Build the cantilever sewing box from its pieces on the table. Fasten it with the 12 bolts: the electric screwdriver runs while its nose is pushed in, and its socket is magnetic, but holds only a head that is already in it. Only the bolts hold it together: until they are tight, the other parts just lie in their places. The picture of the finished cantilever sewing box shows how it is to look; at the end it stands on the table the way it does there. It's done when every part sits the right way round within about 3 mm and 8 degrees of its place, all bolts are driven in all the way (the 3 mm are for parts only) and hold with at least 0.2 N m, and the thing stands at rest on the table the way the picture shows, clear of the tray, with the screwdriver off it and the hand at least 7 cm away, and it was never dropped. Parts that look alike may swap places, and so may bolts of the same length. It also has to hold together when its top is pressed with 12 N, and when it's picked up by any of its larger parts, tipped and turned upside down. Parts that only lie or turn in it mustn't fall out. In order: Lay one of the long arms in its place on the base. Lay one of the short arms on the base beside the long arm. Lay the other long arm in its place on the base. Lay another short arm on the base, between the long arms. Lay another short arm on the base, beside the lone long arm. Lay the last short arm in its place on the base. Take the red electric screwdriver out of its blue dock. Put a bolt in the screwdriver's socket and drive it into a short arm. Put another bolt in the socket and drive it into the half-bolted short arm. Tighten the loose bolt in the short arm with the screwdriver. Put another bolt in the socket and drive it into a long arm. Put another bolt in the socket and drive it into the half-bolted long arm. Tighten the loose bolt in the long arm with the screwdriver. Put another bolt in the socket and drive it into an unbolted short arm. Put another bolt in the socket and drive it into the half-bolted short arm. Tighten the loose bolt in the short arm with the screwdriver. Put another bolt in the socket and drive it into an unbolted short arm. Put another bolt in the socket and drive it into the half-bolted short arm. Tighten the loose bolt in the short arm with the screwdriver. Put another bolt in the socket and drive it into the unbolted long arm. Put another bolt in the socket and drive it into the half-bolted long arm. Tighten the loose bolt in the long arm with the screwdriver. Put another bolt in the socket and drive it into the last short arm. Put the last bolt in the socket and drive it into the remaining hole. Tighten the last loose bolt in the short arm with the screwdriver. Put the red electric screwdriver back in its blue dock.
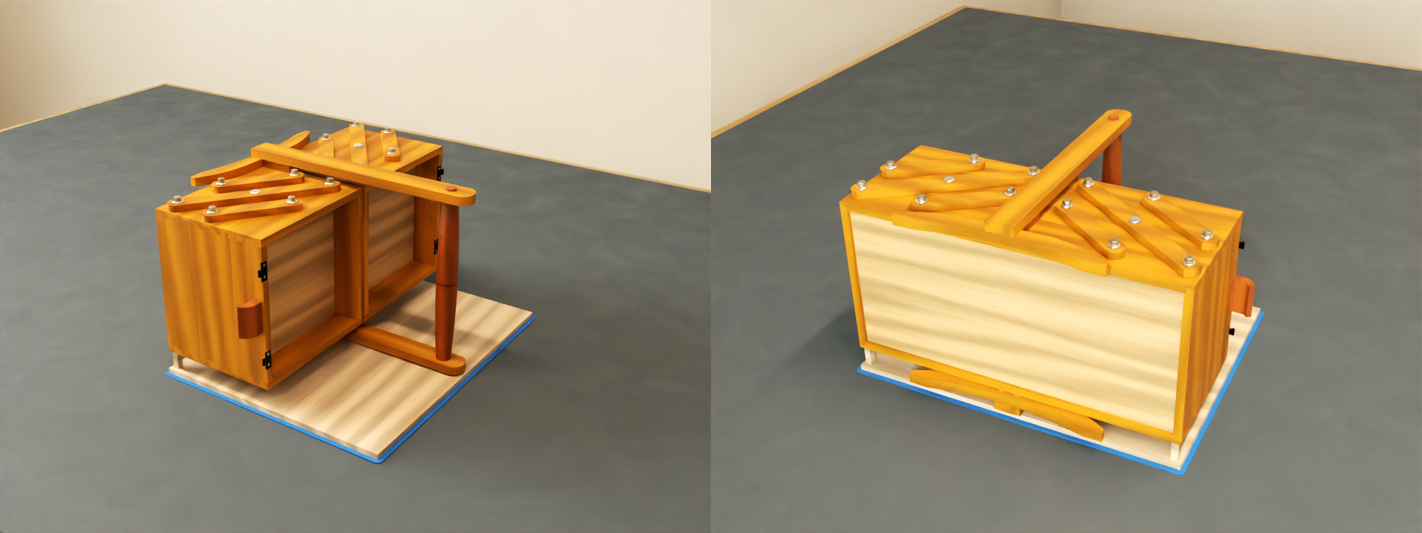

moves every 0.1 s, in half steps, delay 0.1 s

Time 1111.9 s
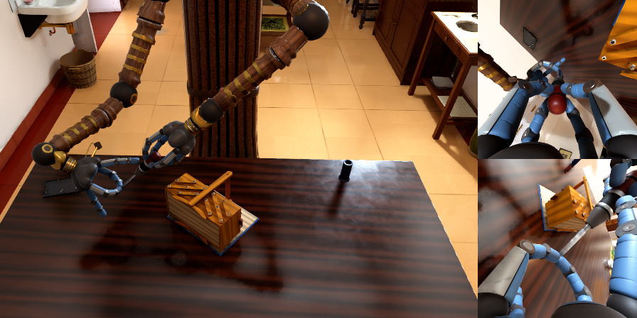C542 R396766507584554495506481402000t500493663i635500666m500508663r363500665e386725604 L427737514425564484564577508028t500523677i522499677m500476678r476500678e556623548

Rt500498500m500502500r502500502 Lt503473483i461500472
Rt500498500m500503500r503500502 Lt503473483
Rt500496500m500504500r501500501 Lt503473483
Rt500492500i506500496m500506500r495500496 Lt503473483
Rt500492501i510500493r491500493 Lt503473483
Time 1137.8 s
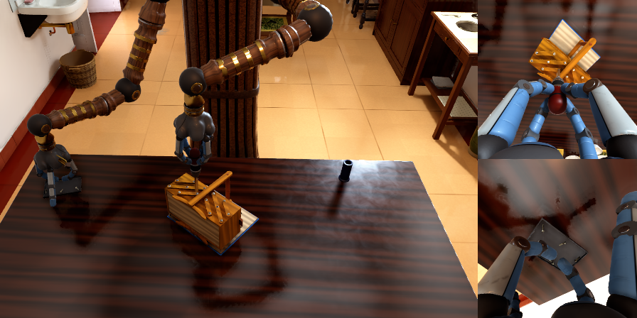C542 R321793545500600500401500487011t500485663i642500662m500515663r354500658e383735629 L466721501496600499572504569028t500523677i522500677m500476678r476500678e559624548

L503502500t503472482
L503502500t503472482i462500473
Lt503472482
Lt503472482
Lt503472482
Lt503472482
Lt503472482
Lt503472482
Lt503472482
Lt503472482
Lt503472482
Lt503472482
Lt503472482
Lt503472482
Lt503472482
Lt503472482
Lt503472482
Lt503472482
Lt503472482
Lt503472482
Lt503472482
Lt503472482
Lt503472482
Lt503472482
Lt503472482
Lt503472482
Lt503472482
Lt503472482
Lt503472482
Lt503472482r536500475
L503496503t503472482
L503492503t503472482
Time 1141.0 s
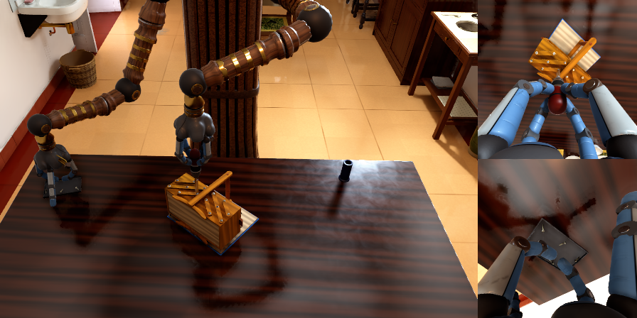C542 R321793545500600500401500487011t500485663i642500662m500515663r354500658e383735629 L466722501496600499572504569028t500523677i522500677m500476678r476500678e559624548

L501490501t503472482
Lt503472482
L503494503t503472482
Lt503472482
Lt503472482
Lt503472482
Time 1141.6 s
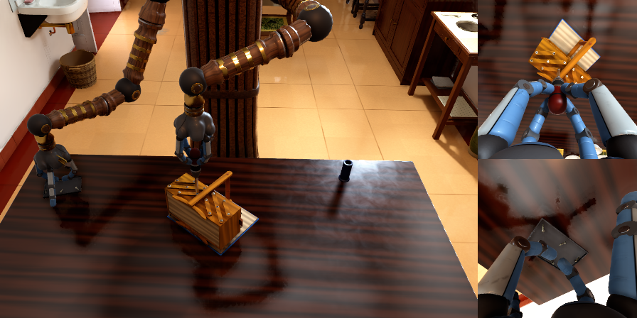C542 R321793545500600500401500487011t500485663i642500662m500515663r354500658e383735629 L466721501496600499572504569028t500523677i522500677m500476678r476500678e559624548

Lt503472482
Lt503472482
Lt503472482
Lt503472482
Lt503472482
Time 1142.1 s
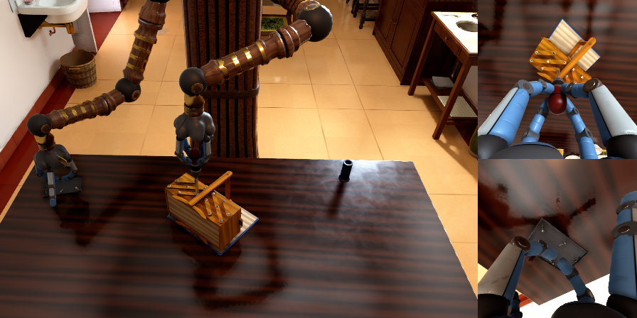C542 R321793545500600500401500487011t500485663i642500662m500515663r354500658e383735629 L466721501496600499572504569028t500523677i522500677m500476678r476500678e559624548

Lt503472482
Lt503472482
Lt503472482
Lt503472482
Lt503472481
Lt503472481
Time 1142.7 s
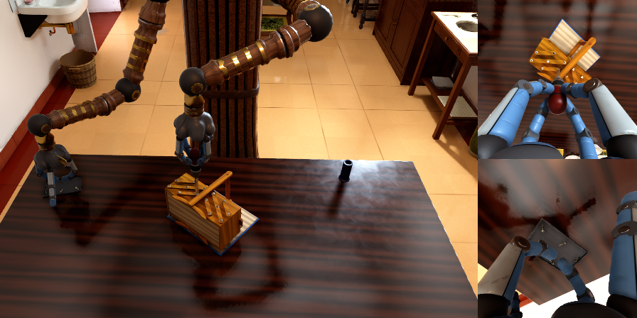C542 R321793545500600500401500487011t500485663i642500662m500515663r354500658e383735629 L466721501496600499572504569028t500523677i522500677m500476678r476500678e559624548

Lt503472482
Lt503472482
Lt503472481
Lt503472481
Lt503472481
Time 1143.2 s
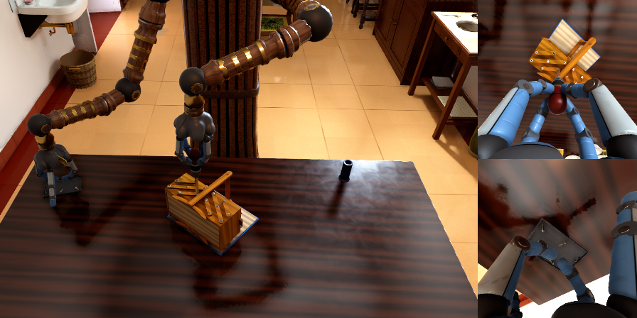C542 R321793545500600500401500487011t500485663i642500662m500515663r354500658e383735629 L466721501496600499572504569028t500523677i522500677m500476678r476500678e559624548

Lt503472482
Lt503472482
Lt503472481
Lt503472481
Lt503472481
Lt503472482
Lt503472482
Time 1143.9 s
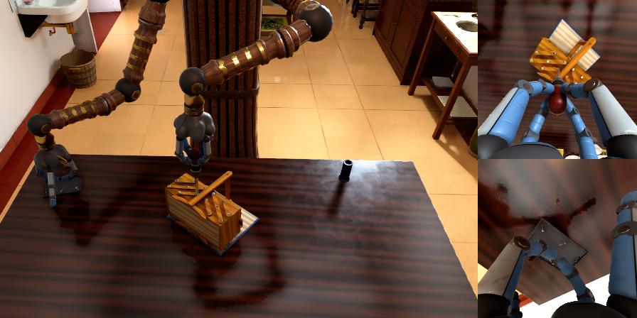C542 R321793545500600500401500487011t500485663i642500662m500515663r354500658e383735629 L466721501496600499572504569028t500523677i522500677m500476678r476500678e559624548

L502500504t503472481
L502504504t503472481
L502504504t503472482
Lt503472482
Lt503472482
Lt503472481
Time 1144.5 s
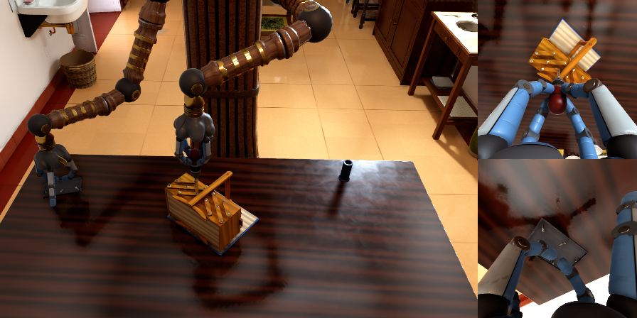C542 R321793545500600500401500487011t500485663i642500662m500515663r354500658e383735629 L466722501496600499572504569028t500523677i522500677m500476678r476500678e559625548

Lt503472481
Lt503472481
Lt503472482
Lt503472482
Lt503472482
Lt503472481
Lt503472481
Lt503472481
Lt503472482
Lt503472482
Lt503472482
Lt503472481
Lt503472481
Lt503472481
Lt503472482
Lt503472482
Lt503472482
Lt503472481
Lt503472481
Lt503472482
Lt503472482
Lt503472482
Lt503472481
Lt503472481
Lt503472482
Lt503472482
Lt503472482
L503500503t503472481
Lt503472481
L501502501t503472482
Lt503472482
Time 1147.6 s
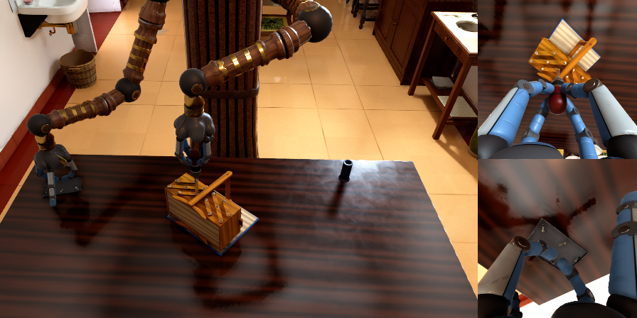C542 R321793545500600500401500487011t500485663i642500662m500515663r354500658e383735629 L466722501496600498572504569028t500523677i522500677m500476678r476500678e559625548

L503502503t503472482
Lt503472481
Lt503472481
Lt503472482
Lt503472482
Lt503472482
L501502501t503472482
Lt502472481
L503502503t502472482
Lt502472482
Lt502472482
L503504503t502472482
Lt502472482
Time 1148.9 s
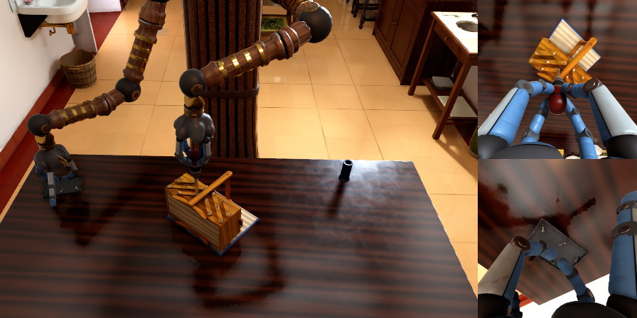C542 R321793545500600500401500487011t500485663i642500662m500515663r354500658e383735629 L466722501496600499572504569028t500523677i522500677m500476678r476500678e559625548

Lt502472482
Lt502472481
Lt502472481
Lt502472482
Lt502472482
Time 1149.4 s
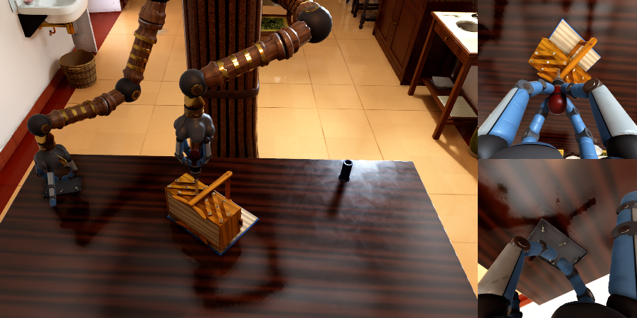C542 R321793545500600500401500487011t500485663i642500662m500515663r354500658e383735629 L466723501496600498572504569028t500523677i522500677m500476678r476500678e559625548

L503504503t502472482
Lt502472482
Lt502472482
Lt502472482
Lt502472482
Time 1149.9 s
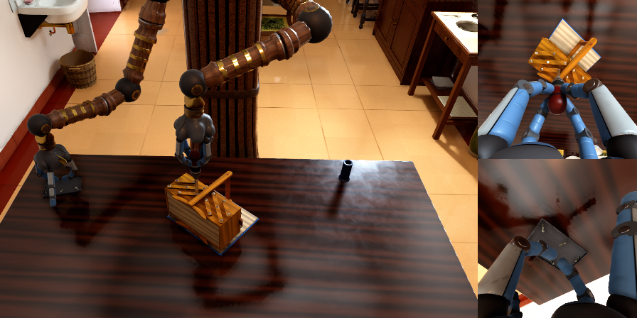C542 R321793545500600500401500487011t500485663i642500662m500515663r354500658e383735629 L466723501496600498572504569028t500523677i522500677m500476678r476500678e559625548

L503504503t502472482
Lt502472482e489502498
Lt502472482
Lt502472482
Lt502472482r537499475
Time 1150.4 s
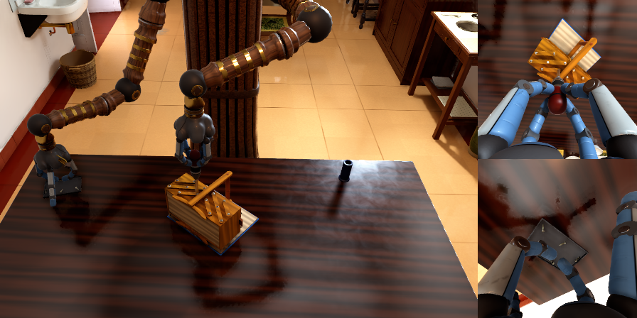C542 R321793545500600500401500487011t500485663i642500662m500515663r354500658e383735629 L466723501496600498572504569028t500523677i522500677m500476678r476500678e559625548

L503504503t502472482
Lt502472482
Lt502472482
Lt502472482
Lt502472482
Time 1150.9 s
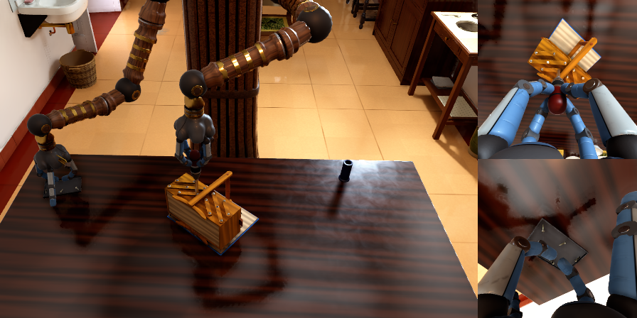C542 R321793545500600500401500487011t500485663i642500662m500515663r354500658e383735629 L466723501496600498572504569028t500523677i522500677m501476678r476499678e559625548

Lt502472482
Lt502472482i463500474
Lt502472482
Lt502472482
Lt502472482
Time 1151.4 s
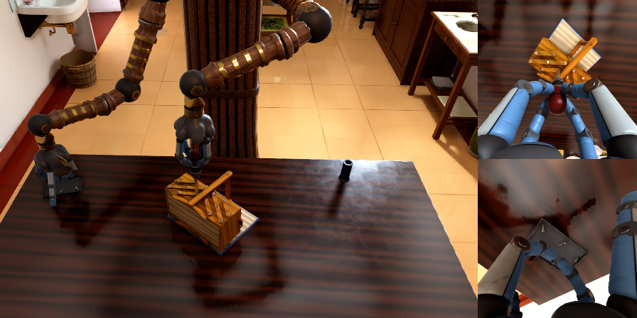C542 R321793545500600500401500487011t500485663i642500662m500515663r354500658e383735629 L466723501496600498572504569028t500523677i522500677m501476678r476499678e559625548

Lt502472482
Lt502472482
Lt502472482
Lt502472482r537500475
Lt502472482
Lt502472482
Lt502472482
Lt502472482
Lt502472482
Lt502472482
Lt502472482
Lt502472482
Lt502472482
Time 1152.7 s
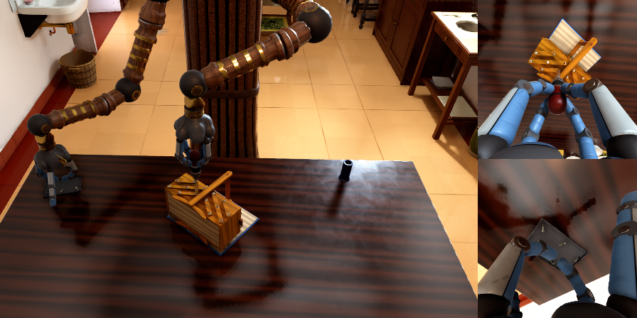C542 R321793545500600500401500487011t500485663i642500662m500515663r354500658e383735629 L466723501496600498572504569028t500523677i522500677m501476678r476499678e559625548

Lt502472482
Lt502472482
Lt502472482
Lt502472482
Lt502472482
Lt502472482
Lt502472482
Lt502472482i463499474
Lt502472482
Lt502472482
Lt502472482
Lt502472482
Lt502472482
Lt502472482
L503504503t502472482
Lt502472482
Lt502472482
Lt502472482r537500475
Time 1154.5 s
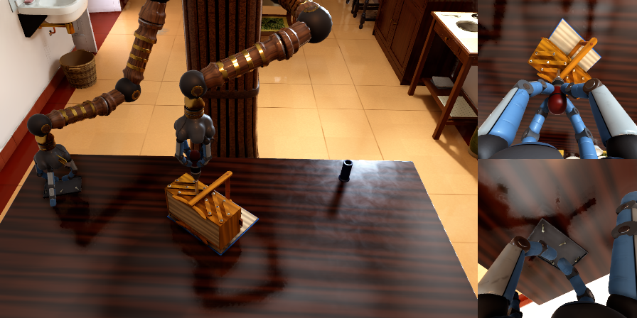C542 R321793545500600500401500487011t500485663i642500662m500515663r354500658e383735629 L466724501496600498572504569028t500523677i522499677m500476678r476500678e559625548

Lt502472482
Lt502472482
Lt502472482
Lt502472482
Lt502472482
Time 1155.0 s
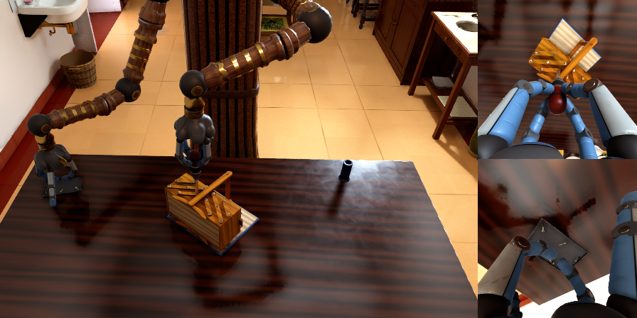C542 R321793545500600500401500487011t500485663i642500662m500515663r354500658e383735629 L466724501496600498572504569028t500523677i522499677m500476678r476500678e559625548

L501504501t502472482
Lt502472482
Lt502472482i463500474
Lt502472482
Lt502472482
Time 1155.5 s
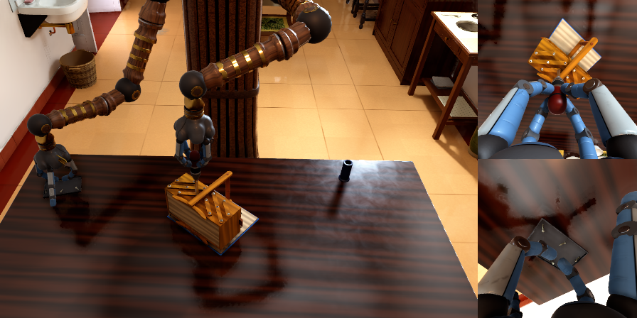C542 R321793545500600500401500487011t500485663i642500662m500515663r354500658e383735629 L465724501496600499572504569028t500523677i522499677m500476678r476500678e559626548

Lt502472482
L503504503t502472482
Lt502472482
Lt502472482
Lt502472482
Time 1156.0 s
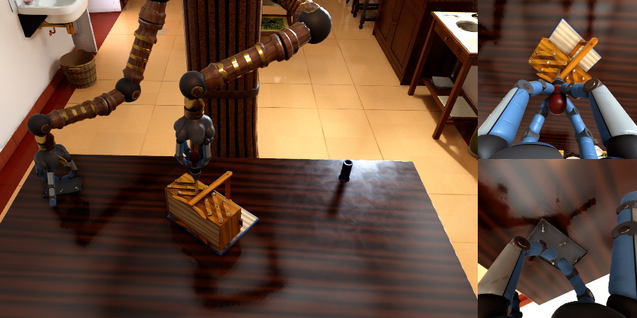C542 R321793545500600500401500487011t500485663i642500662m500515663r354500658e383735629 L466724501496600499572504569028t500523677i522499677m500476678r476500678e559626548

Lt502472482
Lt502472482i465504474m505543469r538496474
Lt502473482i467507476m510542469r540492474
L503502503500502500500t502473482i468509476m512543468r540490473
Lt502472482i466505475m507542469r539494474
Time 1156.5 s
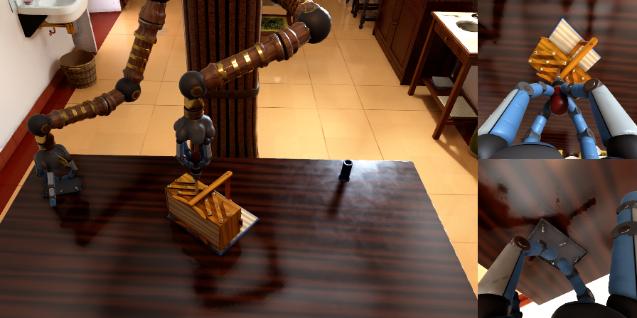C542 R321793545500600500401500487011t500485663i642500662m500515663r354500658e383735629 L466724501497600498572504570028t500523677i520497676m496476678r474502678e558626548

L503504503t502472482i466503476
Lt502472482m501542469r537498475
Lt502472482i464501476r536499475
Lt502472482
Lt502472482m499542469
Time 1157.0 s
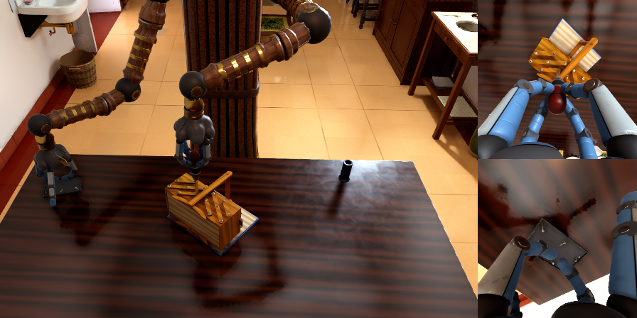C542 R321793545500600500401500487011t500485663i642500662m500515663r354500658e383735629 L466724501496600499572504569028t500523677i523500677m502476678r477498677e558626548

Lt502472482r536500475
Lt502472482i464500475
Lt502472482i463500475
Lt502472482
Lt502472482
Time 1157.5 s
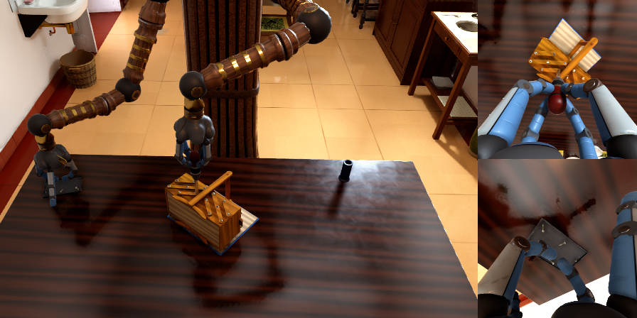C542 R321793545500600500401500487011t500485663i642500662m500515663r354500658e383735629 L466724501496600499572504569028t500523677i523500677m502476678r477499677e558626548

Lt502472482m499543469
Lt502472482
Lt502472482
Lt502472482i463500474
Lt502472482r536500475
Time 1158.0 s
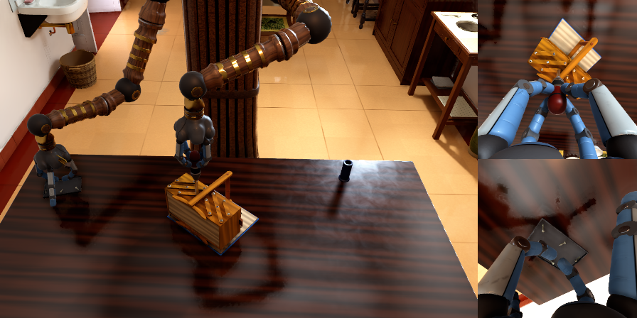C542 R321793545500600500401500487011t500485663i642500662m500515663r354500658e383735629 L466724501496600499572504569028t500523677i522500677m502476678r477499677e558626548

Lt502472482
L503502503t502472482
L503498503t502472482m499543469
L503494503t502472482
L503492503t502472482
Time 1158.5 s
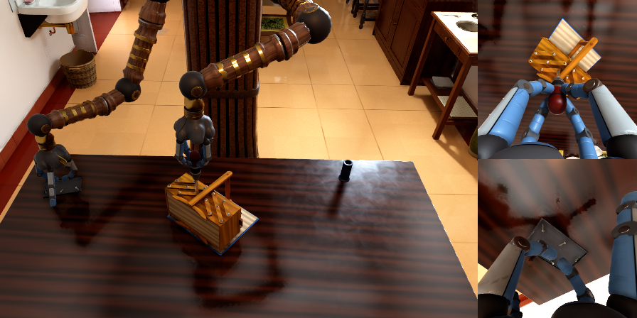C542 R321793545500600500401500487011t500485663i642500662m500515663r354500658e383735629 L466724501496600499572504569028t500523677i522500677m501476678r476499677e558626548

L503490503t502472482
L503486503t502472482
L503482503t502472482i463500474e492490500
Re491496498 L502482504t502472482
L502486504t502472482
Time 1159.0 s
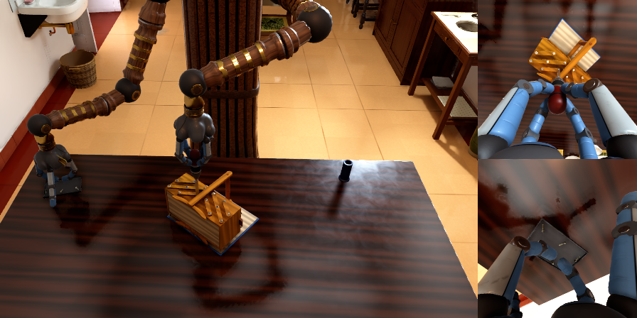C542 R321793545500600500401500487011t500485663i642500662m500515663r354500658e383736629 L466722501497600498572504569028t500523677i522500677m501476678r476500678e559624548

Lt502472482
Lt502472482
Lt502472482
Lt502472482
Lt502472482
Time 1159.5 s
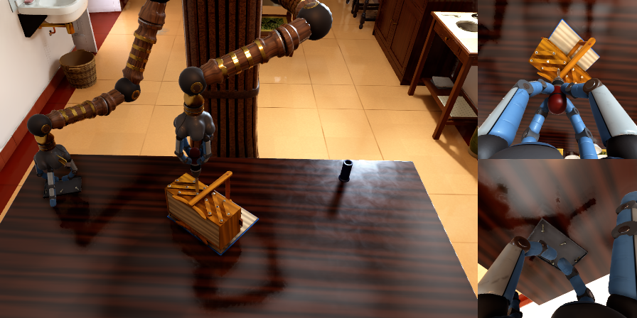C542 R321793545500600500401500487011t500485663i642500662m500515663r354500658e383735629 L466721501497600499572503569028t500523677i522500677m501476678r476500678e559623548

Lt502472482
Lt503472482
Lt503472481
Lt503472481
Lt503472481m499543468
Lt503472482
Lt503472482
Lt503472481
Lt503472481
Lt503472481
Lt503472481
Lt503472481
Lt503472481
Lt503472481
Lt503472481
Lt503472481
Lt503472481
Lt503472481
Lt503472481
Lt503472481
Lt503472481
Lt503472481
Lt503472481m498543468
Lt503472481
Lt503472481
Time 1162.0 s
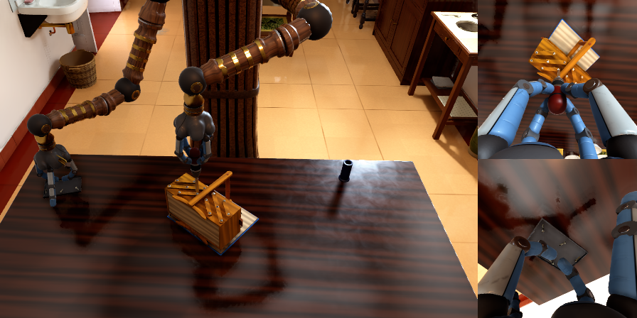C542 R321793545500600500401500487011t500485663i642500662m500515663r354500658e383735629 L466721501497600498572503569028t500523677i522500677m501476678r476500678e559623548

Lt503472481
Lt503472481
Lt503472481
Lt503472481
Lt503472481m499543468
Lt503472481
Lt503472481
Lt503472481
Lt503472481
Lt503472481
Lt503472481
Lt503472481i463501474
Lt503472481
Lt503472481
Lt503472481
Lt503472481
Lt503472481
Lt503472481
Lt503472481
Lt503472481
Lt503472481
Lt503472481
Lt503472481
Lt503472481
Lt503472481
Lt503472481
Lt503472481
Lt503472481
Lt503472481
Lt503472481
Lt503472481
Lt503472481
Lt503472481
Lt503472481
Lt503472481
Lt503472481
Lt503472481
Lt503472481
Lt503472481
Lt503472481r536498475
Lt503472481r536498476
Lt503472482
Lt503472482m499543468
Lt503472481
L500490503t503472481
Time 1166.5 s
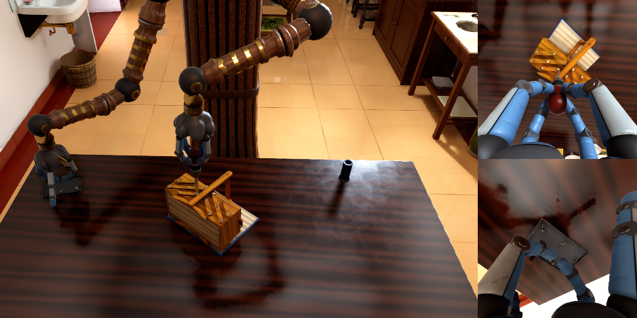C542 R321793545500600500401500487011t500485663i642500662m500515663r354500658e383735629 L466721501497600498572503569028t500523677i522500677m500476678r476500678e559623548

L494478503500502500500t503472481
L483472503500506500500t503472481
L466478504500512500500t503472481
L454486506500516500500t503472481
L451490506499516499500t503472481
